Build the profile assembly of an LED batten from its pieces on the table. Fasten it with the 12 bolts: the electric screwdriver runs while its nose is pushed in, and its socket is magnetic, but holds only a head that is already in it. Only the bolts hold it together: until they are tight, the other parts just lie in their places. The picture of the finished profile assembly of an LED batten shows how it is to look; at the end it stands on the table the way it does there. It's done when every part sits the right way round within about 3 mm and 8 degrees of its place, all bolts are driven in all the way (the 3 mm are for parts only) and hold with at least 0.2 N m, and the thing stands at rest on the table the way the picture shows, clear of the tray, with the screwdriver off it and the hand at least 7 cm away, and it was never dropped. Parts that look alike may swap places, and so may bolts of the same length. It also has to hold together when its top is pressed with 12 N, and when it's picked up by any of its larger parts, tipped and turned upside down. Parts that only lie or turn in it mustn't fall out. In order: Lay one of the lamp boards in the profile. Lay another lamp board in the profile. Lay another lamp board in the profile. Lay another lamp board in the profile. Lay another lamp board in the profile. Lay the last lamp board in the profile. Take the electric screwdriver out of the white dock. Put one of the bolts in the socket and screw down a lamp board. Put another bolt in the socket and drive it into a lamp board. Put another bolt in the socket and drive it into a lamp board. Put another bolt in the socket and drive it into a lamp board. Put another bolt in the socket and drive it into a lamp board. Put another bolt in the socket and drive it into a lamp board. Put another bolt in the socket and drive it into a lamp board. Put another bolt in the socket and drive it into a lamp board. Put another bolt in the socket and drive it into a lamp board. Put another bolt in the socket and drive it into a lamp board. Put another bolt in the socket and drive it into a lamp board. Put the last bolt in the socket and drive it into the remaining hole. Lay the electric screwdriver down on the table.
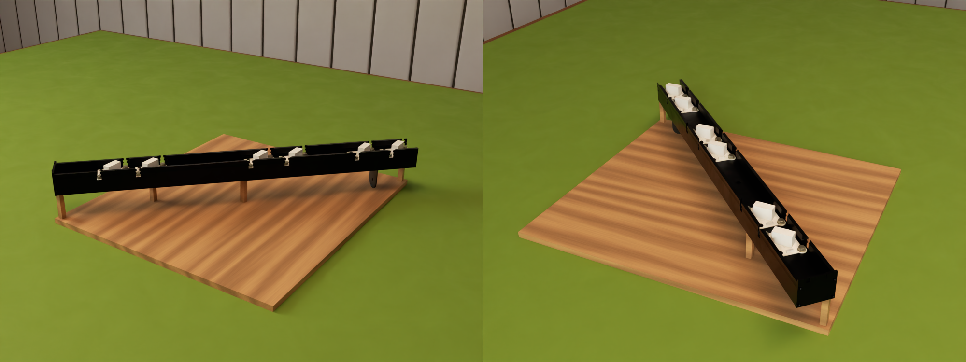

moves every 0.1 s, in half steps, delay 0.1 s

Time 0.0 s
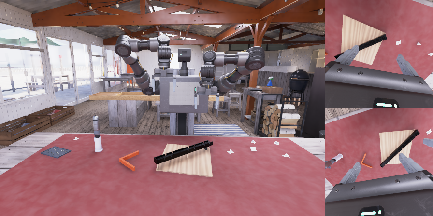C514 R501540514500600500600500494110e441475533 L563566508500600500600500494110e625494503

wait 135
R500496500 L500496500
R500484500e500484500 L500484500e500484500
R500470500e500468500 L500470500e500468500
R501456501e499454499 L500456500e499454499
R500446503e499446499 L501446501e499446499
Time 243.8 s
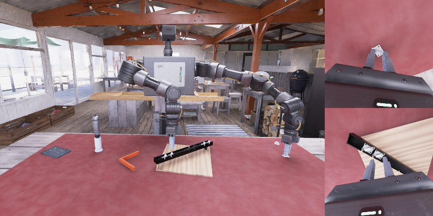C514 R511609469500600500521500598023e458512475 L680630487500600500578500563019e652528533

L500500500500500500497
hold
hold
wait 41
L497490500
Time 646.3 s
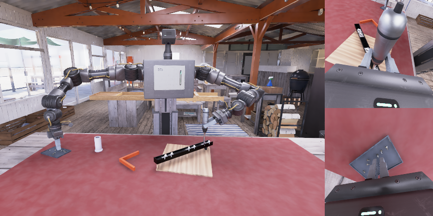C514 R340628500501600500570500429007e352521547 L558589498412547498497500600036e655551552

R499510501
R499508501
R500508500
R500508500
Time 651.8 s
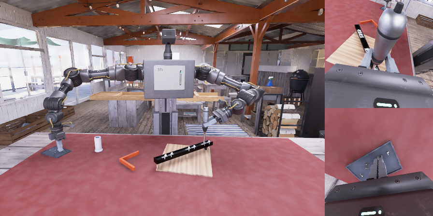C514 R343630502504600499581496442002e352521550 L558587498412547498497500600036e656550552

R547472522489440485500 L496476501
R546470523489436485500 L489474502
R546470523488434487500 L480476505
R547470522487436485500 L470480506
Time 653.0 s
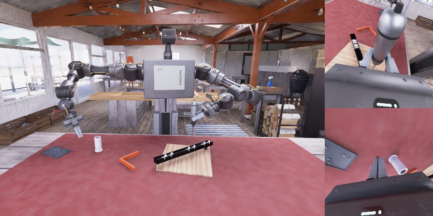C514 R371612515536593491572479566002e350509572 L539579502412547498497500600036e648556541

R548466524469440490500 L454494509
R547468522468440489500 L456494511
R547468522467442490500e504490534 L454494512
R547470522465444491500 L453494510
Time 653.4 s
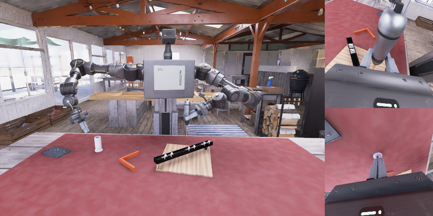C514 R381605519546588489537492593002e350506579 L530578504412547498497500600036e642559535

R549472521462444491500 L451494509
R549476518462444491500 L451494509
R549480515461446492500 L453494510
R549484512458448492500 L453494510
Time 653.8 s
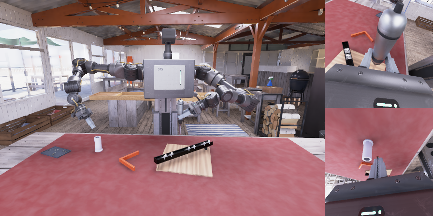C514 R392599523557581487495520598002e351504584 L519577506412547498497500600036e635562529

R550488511455448492500 L451494512
R552492510455450492500e501506510 L451494512
R553496508454450493500 L451494512
R555500504454452493500 L453494510
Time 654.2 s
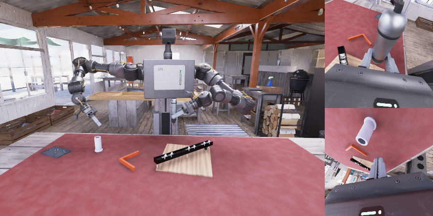C514 R401598525565575484468545583002e352505586 L510577508412547498497500600036e626565523

R555506501451452493500 L453494510
R555510498449456495500 L454494509
R555514498448456496500 L454494509
R554516497448458496500 L453494510
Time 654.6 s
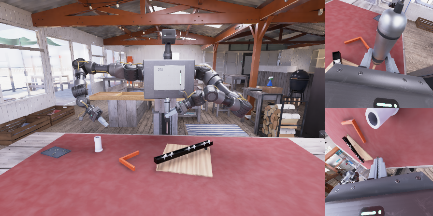C514 R412599525573566482448570549002e351507581 L501576510412547498497500600036e617567517

R555516496446460495500 L453494510
R555516496445462496500 L453494508
R555518496444462497500 L454494509
R554518494444464497500 L453494510
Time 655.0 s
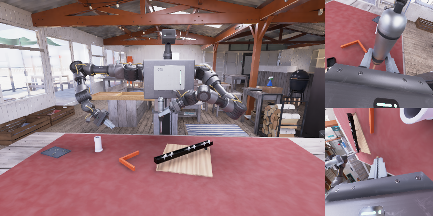C514 R423603524580557481442582504002e350512573 L491575512412547498497500600036e607569513

R554516494442466496500 L454494512
R554516494441468497500 L454494512
R554516494441468497500 L454494512
R556516493439470498500 L453494510500500500500
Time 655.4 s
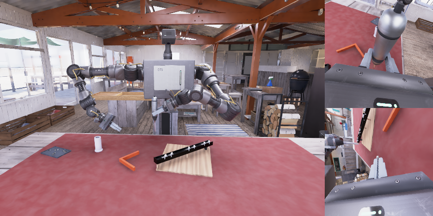C514 R434606522586547479448575459002e350519561 L481575514412547498497500600036e596569509

R554516494438472497500 L454496509
R554516494438474497500e514550444 L456496508
R555516496436476498500 L457494509
R555518496436478498500 L461496508
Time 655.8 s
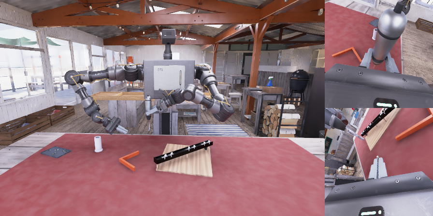C514 R445610521591537479461550422002e353529549 L472574516412548498497500600036e586570507

R556516493436480498500 L467500508
R556514493436482498500 L476508506
R558512493446486500500 L484514503
R563510492465490500500 L493516504
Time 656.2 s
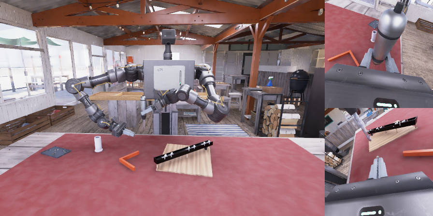C514 R456613519594526477474511404002e358541539 L466575517412548498497500600036e580572507

R561506490483496499500 L500516503
R551502491494498500500 L501514501
R536500492 L501510501
hold
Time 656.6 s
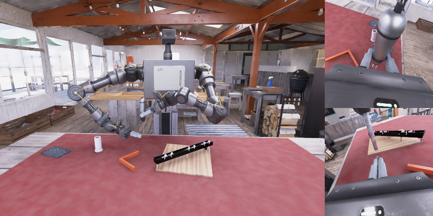C514 R467614518595523478477500403002e362548534 L465579517412548498497500600036e581575510

R504498499
hold
hold
hold
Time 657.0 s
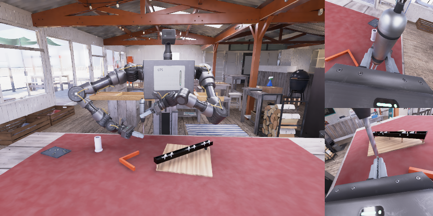C514 R468614517595523478477500403002e362548534 L465579517412548498497500600036e581575510

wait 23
R500498500500500500509
R501494501
R501492501
R501492501500500500509
R500492500
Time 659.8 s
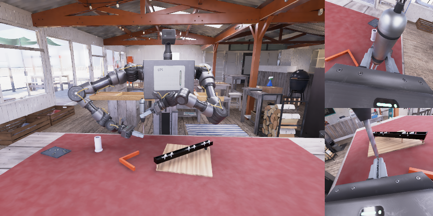C514 R468613517595523478477500403002e362547534 L465579517412548498497500600036e581575510

R500494500500500500509
R501494501
hold
R501494501
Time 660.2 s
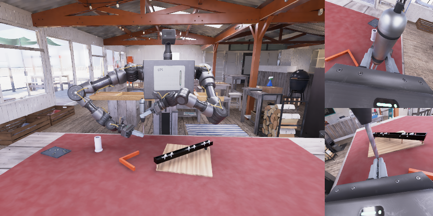C514 R468612517595523478477500403003e362546534 L465579517412548498497500600036e581574509

R500494500
R500494500
R500494500499500499509
hold
